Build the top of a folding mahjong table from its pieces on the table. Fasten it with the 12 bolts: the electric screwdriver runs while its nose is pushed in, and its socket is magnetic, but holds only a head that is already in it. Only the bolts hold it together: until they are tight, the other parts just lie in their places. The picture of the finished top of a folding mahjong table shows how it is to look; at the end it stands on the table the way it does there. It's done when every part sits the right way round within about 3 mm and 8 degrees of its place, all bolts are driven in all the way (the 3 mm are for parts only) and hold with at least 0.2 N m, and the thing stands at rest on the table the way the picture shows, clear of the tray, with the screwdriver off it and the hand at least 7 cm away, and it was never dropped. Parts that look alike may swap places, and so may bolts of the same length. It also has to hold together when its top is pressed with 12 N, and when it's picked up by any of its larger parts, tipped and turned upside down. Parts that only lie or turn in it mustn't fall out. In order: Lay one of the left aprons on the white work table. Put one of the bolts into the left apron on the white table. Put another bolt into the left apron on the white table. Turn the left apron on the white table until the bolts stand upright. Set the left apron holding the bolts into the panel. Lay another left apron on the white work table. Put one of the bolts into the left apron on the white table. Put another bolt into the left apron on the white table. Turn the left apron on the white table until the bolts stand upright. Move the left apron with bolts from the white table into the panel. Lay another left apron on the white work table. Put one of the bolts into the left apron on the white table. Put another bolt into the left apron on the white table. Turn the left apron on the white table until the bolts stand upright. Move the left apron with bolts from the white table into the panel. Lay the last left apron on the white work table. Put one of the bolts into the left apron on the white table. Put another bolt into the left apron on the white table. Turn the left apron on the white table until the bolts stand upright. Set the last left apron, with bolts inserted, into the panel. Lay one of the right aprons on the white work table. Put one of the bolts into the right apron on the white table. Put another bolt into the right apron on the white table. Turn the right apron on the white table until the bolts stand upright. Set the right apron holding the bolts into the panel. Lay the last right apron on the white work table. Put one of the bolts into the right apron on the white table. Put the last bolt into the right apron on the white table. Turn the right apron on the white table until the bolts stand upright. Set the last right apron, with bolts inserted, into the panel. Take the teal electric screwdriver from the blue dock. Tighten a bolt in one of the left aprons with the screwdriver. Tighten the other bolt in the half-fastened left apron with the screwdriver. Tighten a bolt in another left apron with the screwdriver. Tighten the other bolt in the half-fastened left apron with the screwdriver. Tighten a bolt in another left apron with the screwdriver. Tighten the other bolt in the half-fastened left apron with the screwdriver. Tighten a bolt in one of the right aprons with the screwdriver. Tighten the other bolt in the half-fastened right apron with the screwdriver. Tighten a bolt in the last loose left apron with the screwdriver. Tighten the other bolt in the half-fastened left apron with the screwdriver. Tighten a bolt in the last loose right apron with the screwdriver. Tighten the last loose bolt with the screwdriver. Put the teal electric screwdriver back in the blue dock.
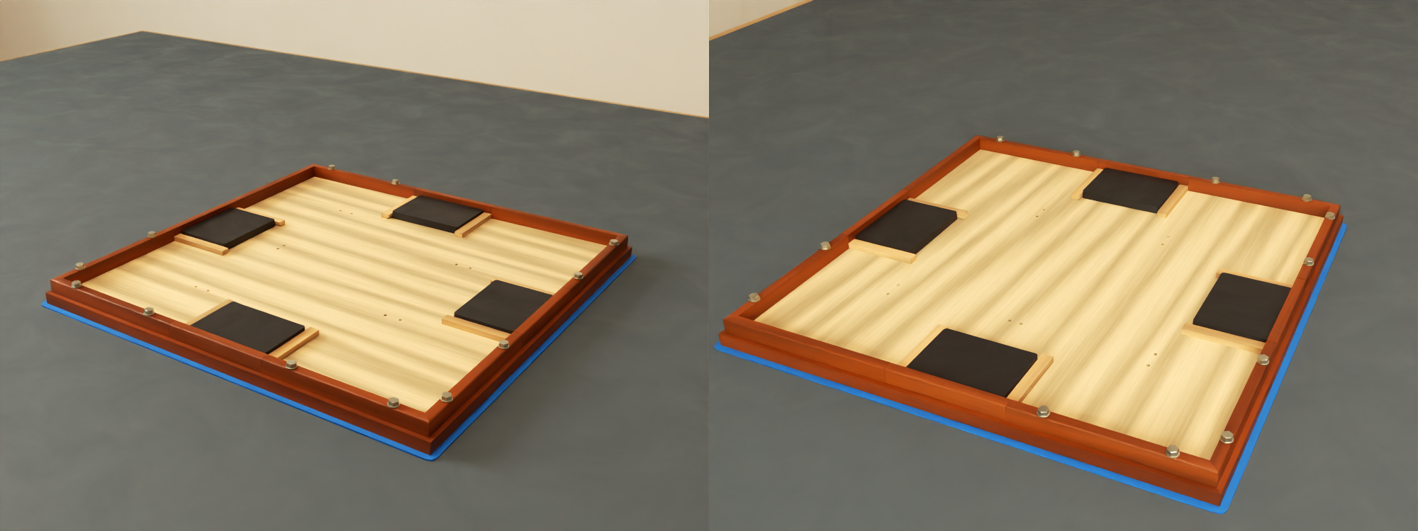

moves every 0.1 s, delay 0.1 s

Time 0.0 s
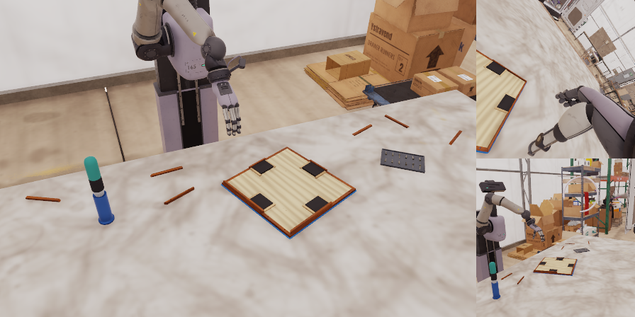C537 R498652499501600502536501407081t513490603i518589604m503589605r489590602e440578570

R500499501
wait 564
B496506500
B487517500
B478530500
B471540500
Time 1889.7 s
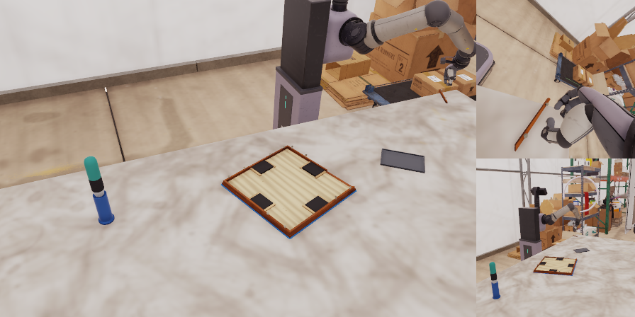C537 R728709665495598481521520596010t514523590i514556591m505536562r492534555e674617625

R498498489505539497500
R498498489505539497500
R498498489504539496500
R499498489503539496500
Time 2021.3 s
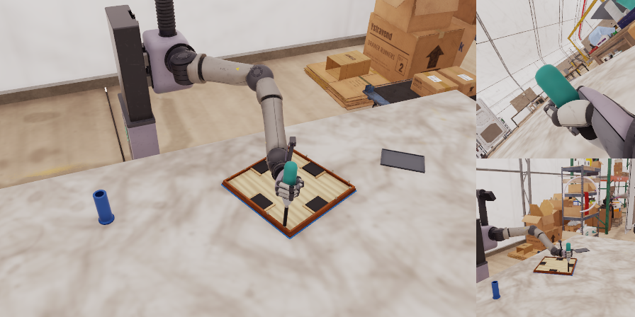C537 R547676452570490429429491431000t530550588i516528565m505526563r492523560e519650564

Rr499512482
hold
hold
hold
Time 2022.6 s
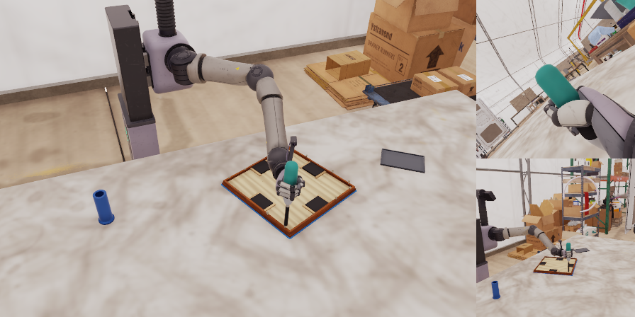C537 R547676452570490429428491431000t530549589i516528565m505526563r493523560e519650563

R498499501
hold
hold
hold
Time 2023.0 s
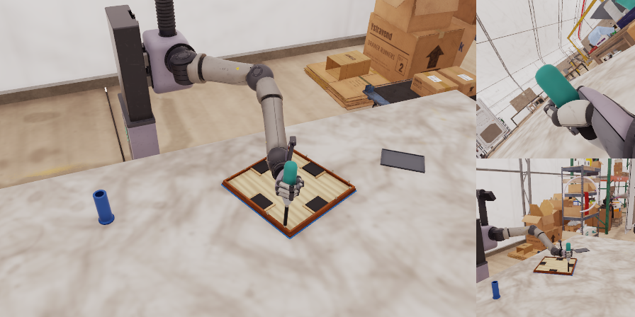C537 R546676452570490429428491431000t530549589i516528565m505526563r493523560e519650564

hold
Rr499512481
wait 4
Rr498512482
hold
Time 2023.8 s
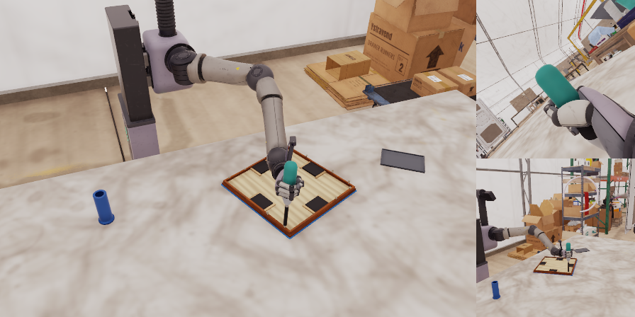C537 R547676452570490429428491431000t530549589i516528565m505526563r492523560e519650564

hold
R500501501
R500502500
R500503500t499512493
R500503500
R499503500r499512482
R499503500m499513483
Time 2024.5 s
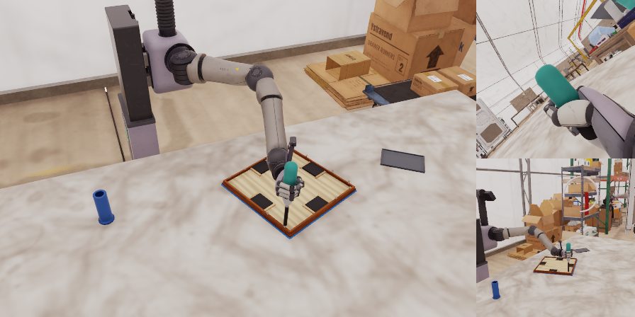C537 R547676452570490429429491431000t530549589i516528565m505526563r492523560e519650563

R500503500
R500503500
R500503500
R499503501m500513483
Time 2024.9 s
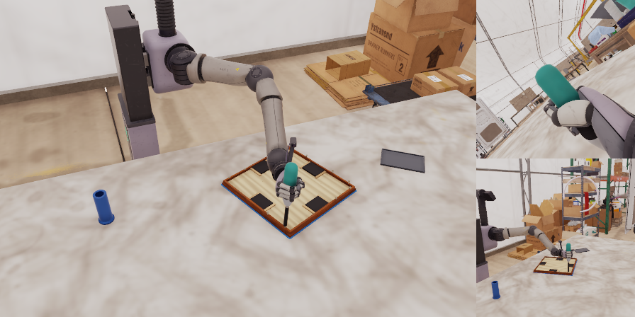C537 R547677452570490429429491431000t530549589i516528565m504526563r493523559e519651563

R499503501
hold
R499503501r500512482
R499503501m501513483
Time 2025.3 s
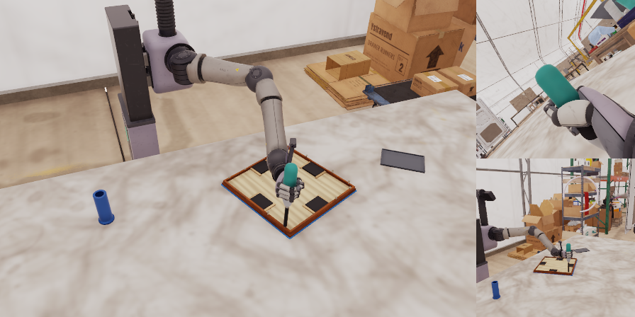C537 R547677452570490429429491431000t530549589i516528565m504526563r493523560e519651563

R500504501
hold
Rr499512482
hold
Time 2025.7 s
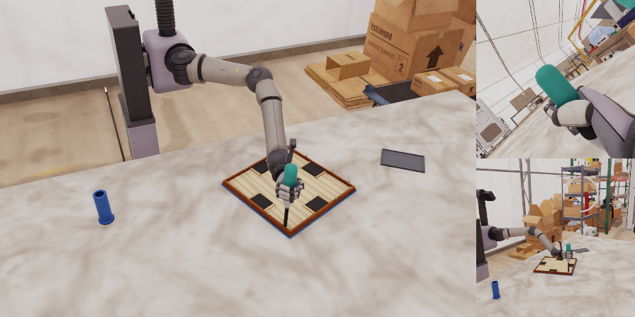C537 R547678452570490429429491431000t530549589i516528565m505526563r493523560e519651563

R499503500
hold
R499504501
hold
